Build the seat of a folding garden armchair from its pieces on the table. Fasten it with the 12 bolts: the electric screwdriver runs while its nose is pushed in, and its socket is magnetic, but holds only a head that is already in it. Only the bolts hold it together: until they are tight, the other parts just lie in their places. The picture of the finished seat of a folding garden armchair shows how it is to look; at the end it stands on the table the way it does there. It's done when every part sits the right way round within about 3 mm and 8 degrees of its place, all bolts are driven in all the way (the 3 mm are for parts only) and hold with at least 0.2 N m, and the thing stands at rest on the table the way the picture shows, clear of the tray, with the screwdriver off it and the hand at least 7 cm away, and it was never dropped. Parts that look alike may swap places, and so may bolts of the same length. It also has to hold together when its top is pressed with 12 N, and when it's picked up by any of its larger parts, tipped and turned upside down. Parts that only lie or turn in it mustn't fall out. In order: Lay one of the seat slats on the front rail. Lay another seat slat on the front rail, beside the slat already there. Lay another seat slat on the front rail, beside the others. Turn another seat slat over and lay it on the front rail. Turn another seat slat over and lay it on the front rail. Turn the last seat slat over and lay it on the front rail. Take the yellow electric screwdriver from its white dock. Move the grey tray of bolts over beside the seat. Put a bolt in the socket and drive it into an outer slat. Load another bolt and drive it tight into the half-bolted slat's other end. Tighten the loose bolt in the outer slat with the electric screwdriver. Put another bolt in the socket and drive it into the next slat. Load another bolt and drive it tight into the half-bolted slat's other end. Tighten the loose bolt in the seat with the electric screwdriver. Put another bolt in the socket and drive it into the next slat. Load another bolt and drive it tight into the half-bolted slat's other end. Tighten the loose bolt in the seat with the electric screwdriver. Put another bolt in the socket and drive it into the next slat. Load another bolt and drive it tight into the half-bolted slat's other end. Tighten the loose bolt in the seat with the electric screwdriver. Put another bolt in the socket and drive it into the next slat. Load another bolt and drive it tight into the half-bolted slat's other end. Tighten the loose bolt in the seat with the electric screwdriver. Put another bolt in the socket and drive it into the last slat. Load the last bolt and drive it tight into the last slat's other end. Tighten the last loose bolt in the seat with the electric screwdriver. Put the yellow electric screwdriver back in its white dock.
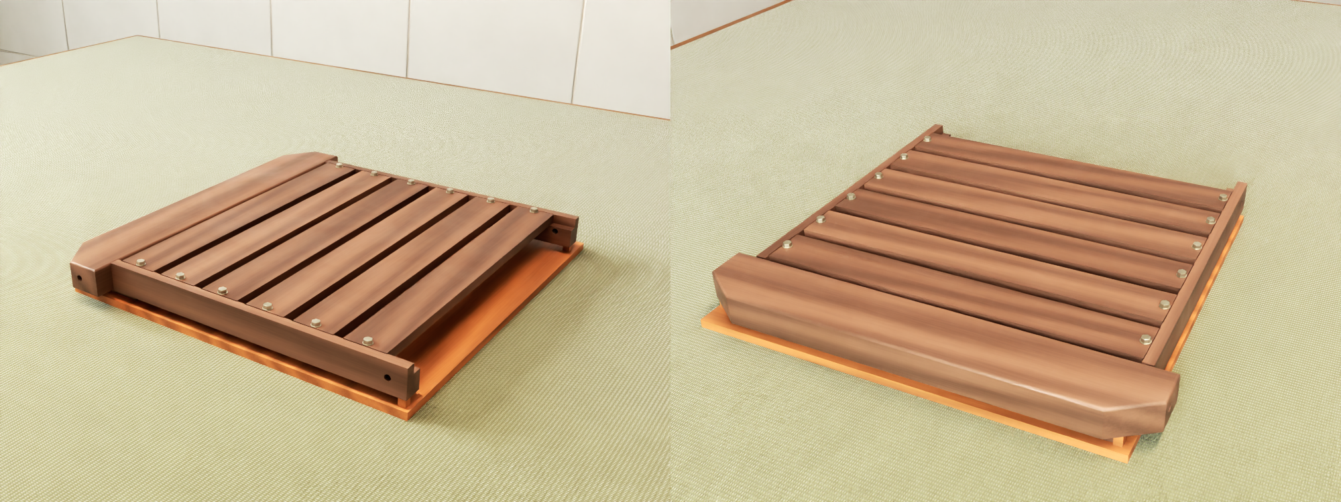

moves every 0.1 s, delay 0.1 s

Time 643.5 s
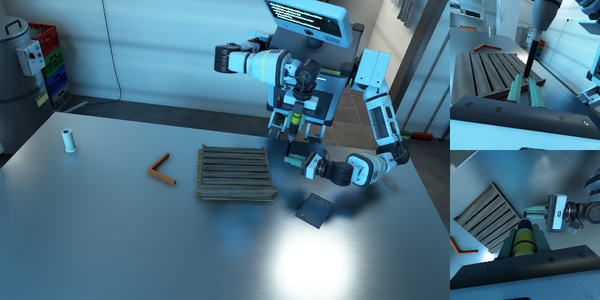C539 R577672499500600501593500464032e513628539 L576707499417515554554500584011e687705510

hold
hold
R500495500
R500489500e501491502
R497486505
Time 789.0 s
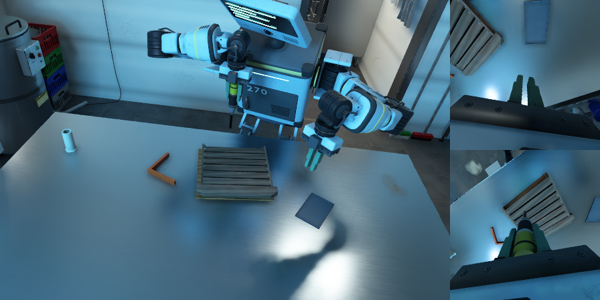C539 R513661523500600500593500464032e446623549 L574672443489599491562500422011e647643480

B521467500
B519470500
B517473500
B515477500
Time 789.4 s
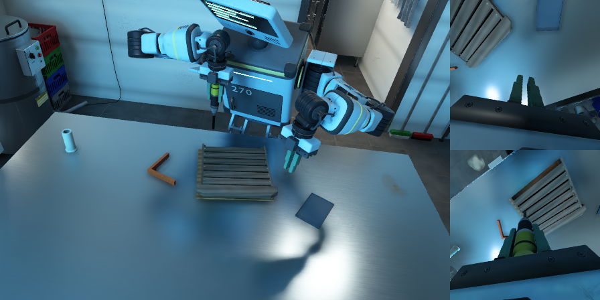C539 R499661520500600500593500464032e430623546 L559672440489599491562500422011e631643477

B512481500
B509485500
B506491500
B503496500
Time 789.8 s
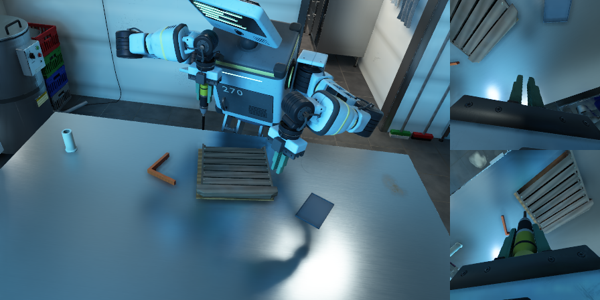C539 R492661518500600500593500464032e422623545 L552672439489599491562500422011e624643476

R502499500
hold
hold
hold
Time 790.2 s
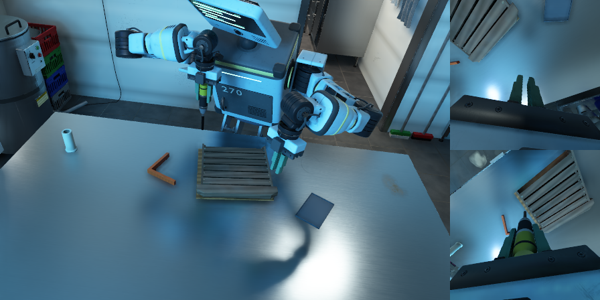C539 R493661518500600500593500464032e422623545 L553672439489599491562500422011e624643476

hold
hold
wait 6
R499499500
R492500498
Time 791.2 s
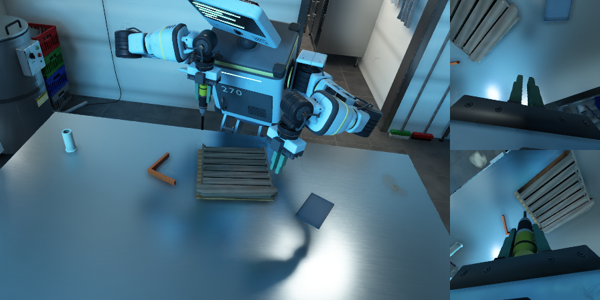C539 R492661518500600500593500464032e422623545 L553672439489599491562500422011e623643476

R481501495
R467503491
R457504488e476504526
R452505487e476502531
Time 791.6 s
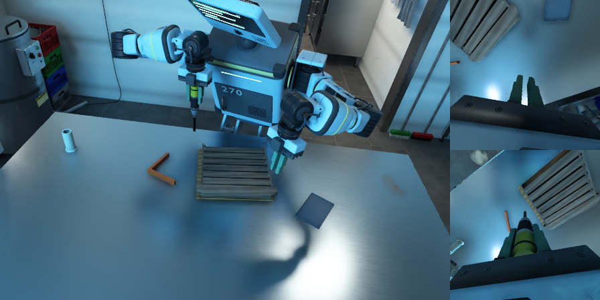C539 R480662515500600500593500464032e415626552 L553672439489599491562500422011e624643476

R451504488
R450505489
R449501490
R449504492e485509524
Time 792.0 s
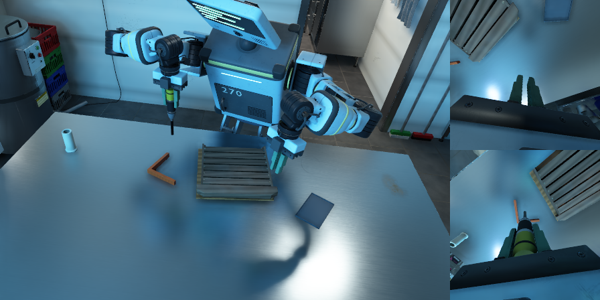C539 R458664510501600500593499464032e406631563 L553672439489599491562500422011e623644475

R449504493
R449503494
R449504496
R449504499
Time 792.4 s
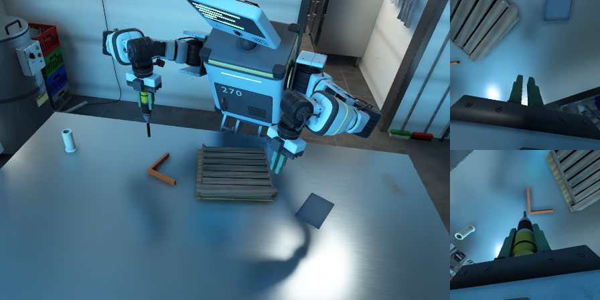C539 R436666508501600500593499464032e401635573 L553672439489599491562500422011e623644475

R449504501e492505520
R449503502
R449503503
R449505505
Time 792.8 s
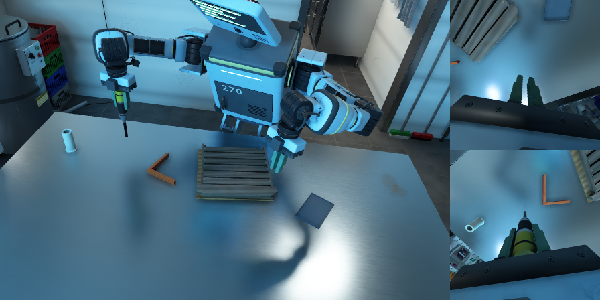C539 R411669510501600500593499464032e398637581 L553672439489599491562500422011e624643476

R450502506
R450502508
R450501509e498500510
R450501511 Le499503499
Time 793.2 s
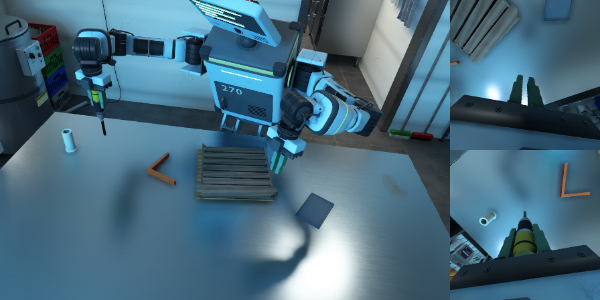C539 R392670513501600500593499464032e397639586 L553672439489599491562500422011e624643476

R451500512e499499507
R451501514
R451498513
R452503514
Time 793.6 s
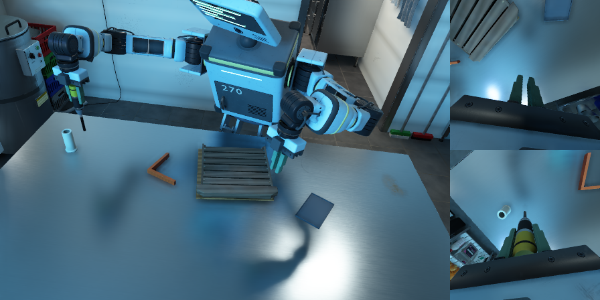C539 R371671519501600500593499464032e397639588 L553672439489599491562500422011e624643476

R455503513
R465505511
R478507508
R490505503
